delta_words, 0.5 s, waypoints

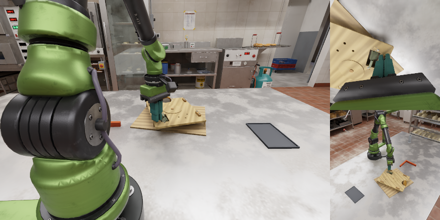R -33 258 490, 0 100 0, -69 0 -72, 6. Camera 314, -1 43 90, 100 1 0

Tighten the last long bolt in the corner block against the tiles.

R left 2 down 14 near 3 tipaway 0 close 6
